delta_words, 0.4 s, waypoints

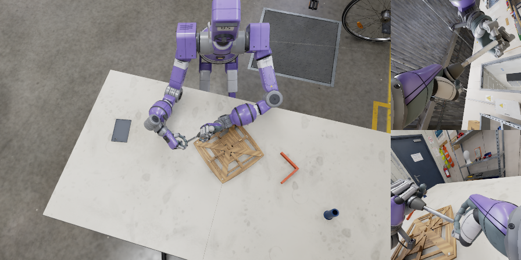R -98 1568 612, 81 57 13, 16 0 -99, 0, tips 17 41 106, 19 54 108, 6 45 65, -10 43 58. L 0 1452 565, -14 -24 -96, 72 64 -26, 0, tips 35 -64 102, 20 -38 66, 5 -37 66, -9 -35 60. Base. Camera 1689, -3 92 40, 100 3 0

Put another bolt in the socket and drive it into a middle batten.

R left 6 down 6 open 1t500502499i499498499m500500499r500500500 L right 1 tipaway 1 ccw 1t499500500i501492491m500492494r500492494 B500500500
